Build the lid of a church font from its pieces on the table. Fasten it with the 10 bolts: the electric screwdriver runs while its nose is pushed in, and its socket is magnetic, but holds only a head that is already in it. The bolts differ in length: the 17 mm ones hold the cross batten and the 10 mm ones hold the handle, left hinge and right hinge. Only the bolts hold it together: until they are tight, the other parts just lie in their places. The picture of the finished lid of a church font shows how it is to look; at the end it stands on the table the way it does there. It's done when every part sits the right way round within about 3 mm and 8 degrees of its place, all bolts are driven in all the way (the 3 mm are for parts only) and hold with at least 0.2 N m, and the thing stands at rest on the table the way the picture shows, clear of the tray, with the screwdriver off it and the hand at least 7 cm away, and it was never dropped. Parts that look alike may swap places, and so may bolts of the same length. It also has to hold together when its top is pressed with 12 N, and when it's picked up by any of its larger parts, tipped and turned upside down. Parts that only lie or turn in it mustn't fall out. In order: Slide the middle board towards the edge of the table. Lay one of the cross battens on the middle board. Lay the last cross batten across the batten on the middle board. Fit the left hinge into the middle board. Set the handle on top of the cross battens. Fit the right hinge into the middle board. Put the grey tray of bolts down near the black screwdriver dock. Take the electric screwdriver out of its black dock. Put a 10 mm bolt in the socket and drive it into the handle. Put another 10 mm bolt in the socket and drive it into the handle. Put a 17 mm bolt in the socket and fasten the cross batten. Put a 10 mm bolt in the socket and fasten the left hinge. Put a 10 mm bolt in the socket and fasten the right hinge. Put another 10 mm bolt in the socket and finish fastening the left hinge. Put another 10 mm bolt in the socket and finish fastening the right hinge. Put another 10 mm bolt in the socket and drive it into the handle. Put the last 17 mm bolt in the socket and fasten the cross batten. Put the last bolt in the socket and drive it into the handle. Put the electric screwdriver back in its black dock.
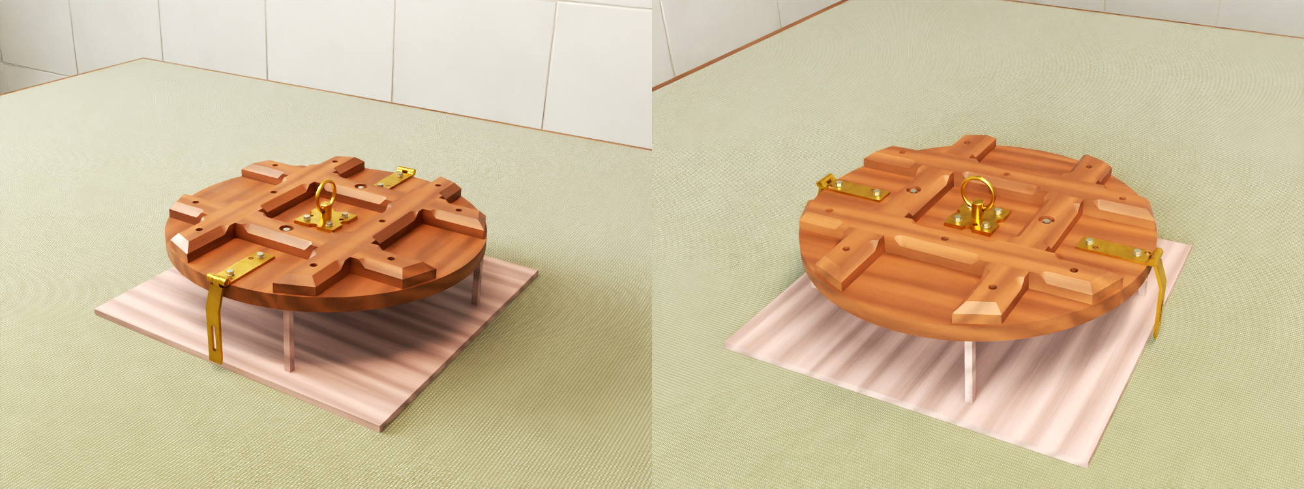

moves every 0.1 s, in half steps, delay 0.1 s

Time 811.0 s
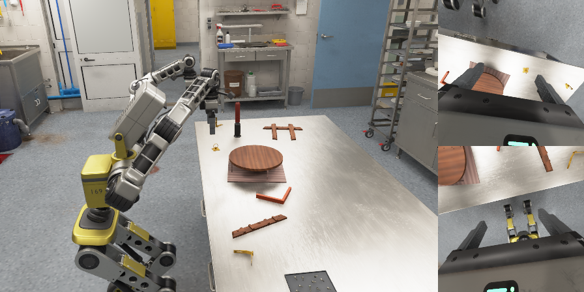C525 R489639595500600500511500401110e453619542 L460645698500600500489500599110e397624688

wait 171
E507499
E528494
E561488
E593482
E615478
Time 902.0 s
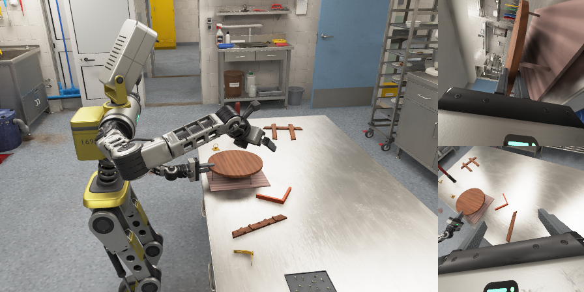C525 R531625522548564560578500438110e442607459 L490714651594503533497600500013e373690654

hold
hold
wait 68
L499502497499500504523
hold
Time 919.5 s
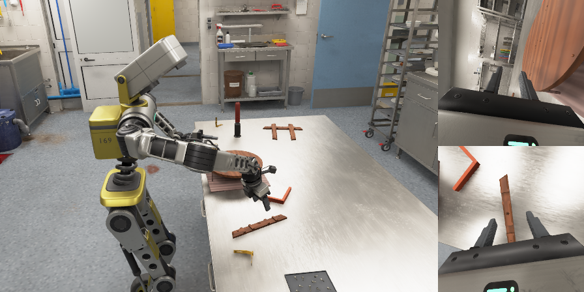C525 R539704546528594521554503416063e487617484 L495694680598504481496600501036e391641705

R492572518490508509500
R497544513493506506500
R497522505
hold
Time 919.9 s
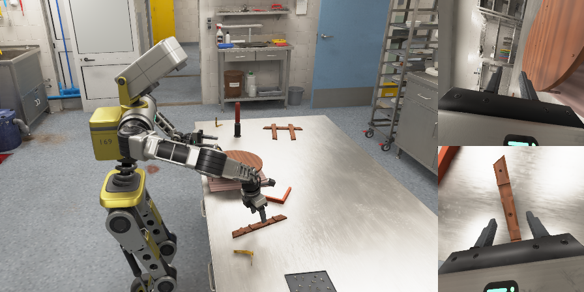C525 R537720551523596513548500412063e492626493 L495694680598504481496600501036e391641705

R500500500
hold
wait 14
R500502500
R500508500
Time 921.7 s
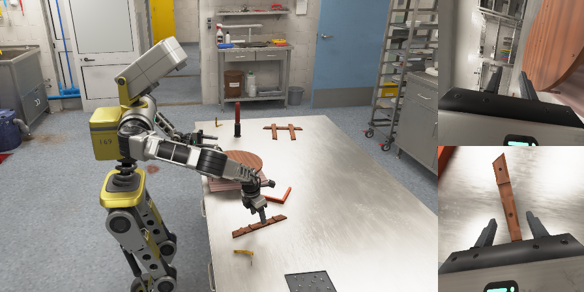C525 R537721551523597513548500412063e493627494 L495694680598504481496600501036e391641705

R500518502
R503528503
R505534505
R505532505
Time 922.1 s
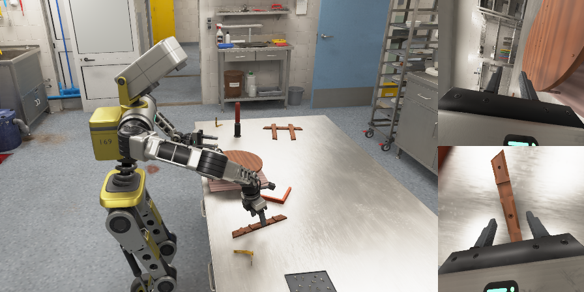C525 R537724551523597513547500412063e493629495 L495694680598504481496600501036e391641705

R503526503
R502518501
R502510500
hold
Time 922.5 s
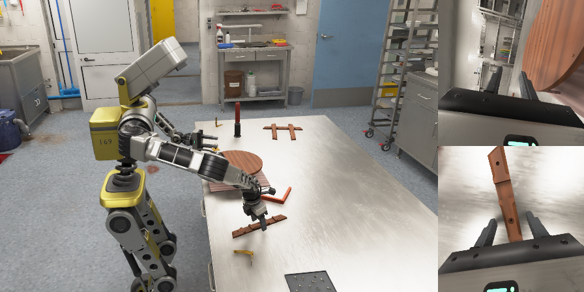C525 R538730552523597513548500412063e493633498 L495694680598504481496600501036e391641705

hold
R500500500500500500460
R500500500500500500460
R500500500500500500460
